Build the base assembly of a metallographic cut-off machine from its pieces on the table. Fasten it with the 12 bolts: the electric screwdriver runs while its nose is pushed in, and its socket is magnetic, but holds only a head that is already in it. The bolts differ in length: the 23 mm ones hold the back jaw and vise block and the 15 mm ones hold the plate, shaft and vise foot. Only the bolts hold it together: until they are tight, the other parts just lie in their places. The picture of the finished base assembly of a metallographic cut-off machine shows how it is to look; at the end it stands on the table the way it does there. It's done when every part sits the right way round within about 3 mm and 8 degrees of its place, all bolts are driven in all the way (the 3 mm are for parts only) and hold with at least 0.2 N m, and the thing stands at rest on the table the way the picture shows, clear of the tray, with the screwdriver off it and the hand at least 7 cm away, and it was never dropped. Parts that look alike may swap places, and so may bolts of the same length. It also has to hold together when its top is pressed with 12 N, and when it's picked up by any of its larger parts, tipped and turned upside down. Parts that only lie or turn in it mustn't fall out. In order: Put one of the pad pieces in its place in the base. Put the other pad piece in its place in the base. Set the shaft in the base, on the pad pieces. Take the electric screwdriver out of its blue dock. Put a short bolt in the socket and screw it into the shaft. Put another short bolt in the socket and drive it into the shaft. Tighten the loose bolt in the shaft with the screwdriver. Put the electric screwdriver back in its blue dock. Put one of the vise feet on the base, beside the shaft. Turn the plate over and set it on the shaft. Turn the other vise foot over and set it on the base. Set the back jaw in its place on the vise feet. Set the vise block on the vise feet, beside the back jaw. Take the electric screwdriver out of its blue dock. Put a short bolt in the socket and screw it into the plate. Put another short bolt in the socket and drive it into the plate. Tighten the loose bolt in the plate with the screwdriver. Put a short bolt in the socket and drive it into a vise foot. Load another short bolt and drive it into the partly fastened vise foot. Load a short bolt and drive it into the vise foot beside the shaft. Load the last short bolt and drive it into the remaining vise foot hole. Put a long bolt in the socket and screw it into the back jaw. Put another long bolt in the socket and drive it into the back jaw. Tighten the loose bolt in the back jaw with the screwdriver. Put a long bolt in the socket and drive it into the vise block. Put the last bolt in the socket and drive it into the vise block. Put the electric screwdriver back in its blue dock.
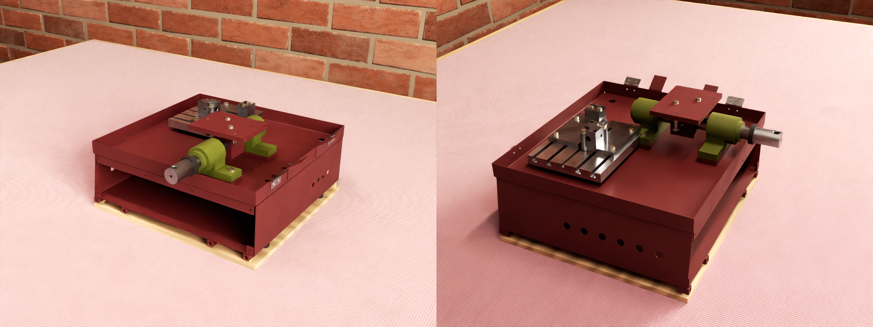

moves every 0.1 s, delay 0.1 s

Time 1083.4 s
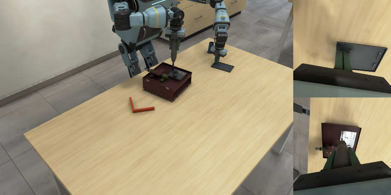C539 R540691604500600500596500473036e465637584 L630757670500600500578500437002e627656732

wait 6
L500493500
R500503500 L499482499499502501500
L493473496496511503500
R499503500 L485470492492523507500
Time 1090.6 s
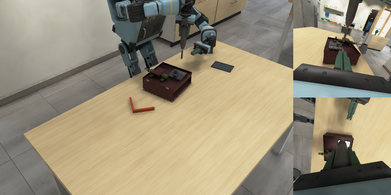C539 R557675621500600500596500473036e484627590 L574716636428508431431499572002e608706751

R535482533
R528487526
R521488519
R513492511
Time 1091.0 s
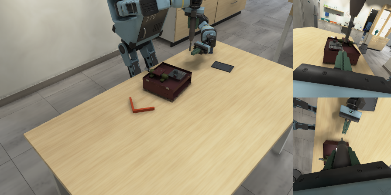C539 R571668634500600500596500473036e501623599 L574716636428508431431499572002e607705751

R508496506
R505498503
R504498503
hold
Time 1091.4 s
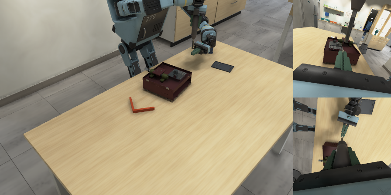C539 R574667636500600500596500473036e505622603 L574716636428508431431499572002e608705751

R501498500
hold
hold
hold
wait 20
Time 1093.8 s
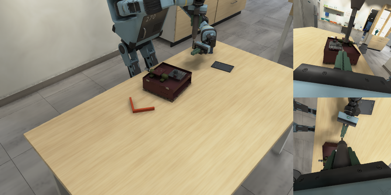C539 R575667636500600500596500473036e506622603 L574716636428508431431499572002e608705751

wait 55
R500500501
R499503501
R499506501e499500499
R500507500 Le503498501
R501507500
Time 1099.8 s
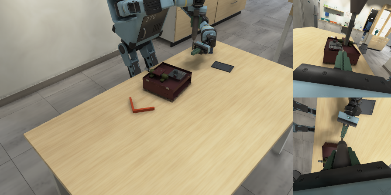C539 R574669637500600500596500473036e506622603 L574717636428508431431499572002e608706751

R501505500
R500508500
R500504500
R500502501
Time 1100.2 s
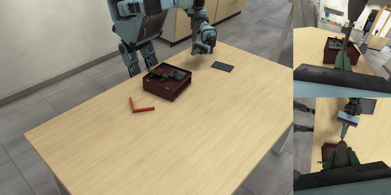C539 R575672637500600500596500473036e506623603 L574716636428508431431499572002e608705751

R499502501
R499503500
R499505500 L500499500
R500506499
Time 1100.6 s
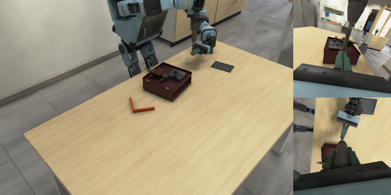C539 R575674637500600500596500473036e506624602 L574717636428508431431499572002e608705751

R500505500 L500497500499500500500
L500496500
hold
hold
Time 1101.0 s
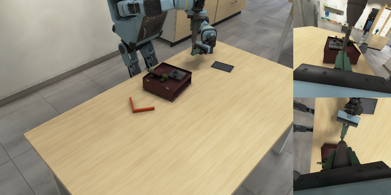C539 R575675637500600500596500473036e506625602 L574717636428509431431499572002e608705751

R500501500
R500499499
R500499500
R500499500
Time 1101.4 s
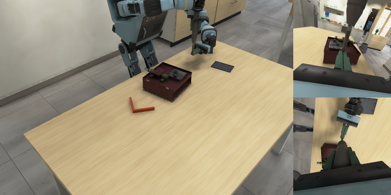C539 R575674636500600500596500473036e506625602 L574716636428509431430500572001e609705751

hold
hold
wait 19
R499500500 L500500500500500500514
L500500500500500500512
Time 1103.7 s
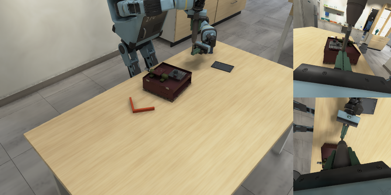C539 R575674636500600500596500473036e506624602 L574716636428508431430500572001e608705751

hold
hold
hold
R500499501
hold
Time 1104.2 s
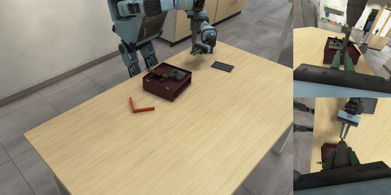C539 R575674636500600500596500473036e506625602 L574716636428508431430500572013e609705751

R500496500
R500493500
R500489500
R499486500
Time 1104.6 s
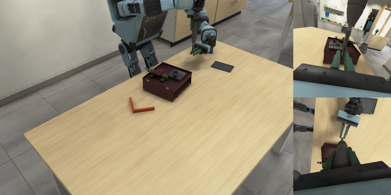C539 R575673636500600500596500473036e506624602 L574716636428508431430500572013e608705751

R499485500
R500486500
R500489500
R500493500
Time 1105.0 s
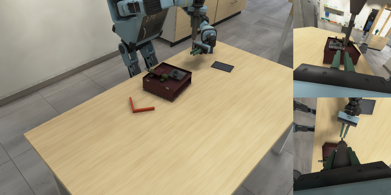C539 R574668636500600500596500473036e506622603 L574716636428508431430500572013e608705751

hold
hold
hold
hold
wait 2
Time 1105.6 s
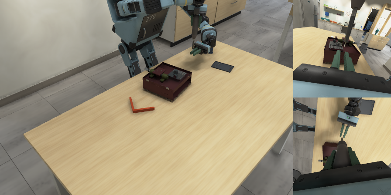C539 R574667636500600500596500473036e506621603 L574716636428508431430499572013e608705751

hold
hold
hold
hold
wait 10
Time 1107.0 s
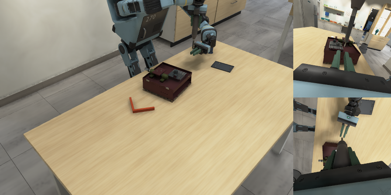C539 R574667636500600500596500473036e506621603 L574716636428508431430499572013e608705751

hold
hold
hold
hold
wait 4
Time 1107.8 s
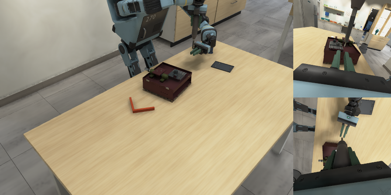C539 R574667636500600500596500473036e506621603 L574716636428508431430499572013e608705751

hold
hold
hold
hold
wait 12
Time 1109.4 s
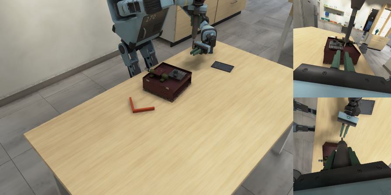C539 R574667636500600500596500473036e506621603 L574716636428508431430499572013e608705751

hold
hold
hold
hold
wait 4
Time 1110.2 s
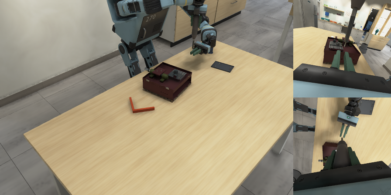C539 R574667636500600500596500473036e506621603 L574716636428508431430499572013e608705751

hold
hold
hold
hold
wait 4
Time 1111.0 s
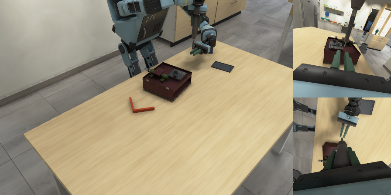C539 R574667636500600500596500473036e506621603 L574716636428508431430499572013e608705751

hold
hold
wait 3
R495499496 L504500504503499501500
R488500488 L511502511507499503500
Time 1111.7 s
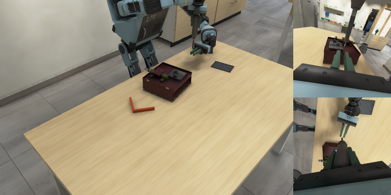C539 R574667636500600500596500473036e506621603 L575716636428508431430499572013e608705751

R479501478 L517505513517498506500
R472503470e467503480 L518508511528495510500
R467504465 L519510509535492512500
R464504463 L520512510537490513500
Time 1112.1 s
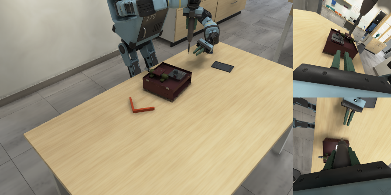C539 R564668626501600500596499473036e496623597 L582719641431522431428470563013e614698755

R463508463 L522515512538488513500
R463507465e456508484 L523512511537486512500
R462507465 L523513511536483511500
R462507464 L522514511535480510500
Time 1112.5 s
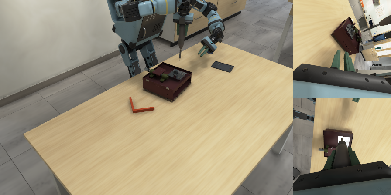C539 R548672610500600500596500473036e478626589 L591725646436546438430431520013e622684756

R466504467 L523510510534477509500
R472505474 L522512511533475509500
R481504482e478503499 L523511511531473508500
R490505490 L524512512530472507500
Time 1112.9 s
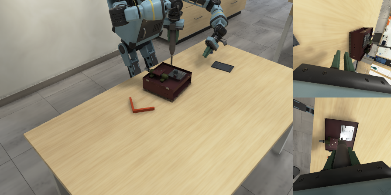C539 R535675597500600500596500473036e461631585 L601730650449567446444427461013e627672754

R496505496 L523512511530472506500
R499506499 L523514512530471505500
R500502500 L523510511528469504500
L522511512527468503500e503481483
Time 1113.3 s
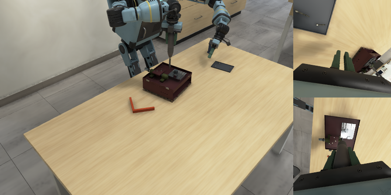C539 R533677595500600500596500473036e457632585 L611736655463584461477451416013e629662750

R500499501e500500500 L522511512525467501500
L523510512523465498500
L524507510520464496500
L523514512520463495500
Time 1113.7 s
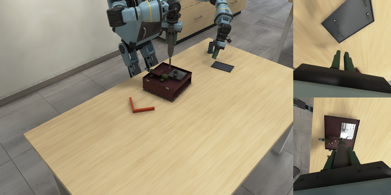C539 R533677595500600500596500473036e457632585 L621740661478595478525484405013e629654743

L523510510517464493500
L522508510515465492500
L518507510511471493500
L513505507507479494500
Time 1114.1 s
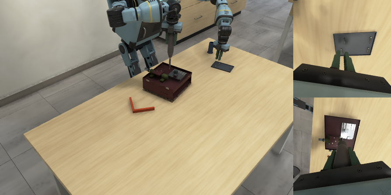C539 R533677595500600500596500473036e457632585 L631745665495600495570500428013e628651735

L508503504504487496500
hold
hold
hold
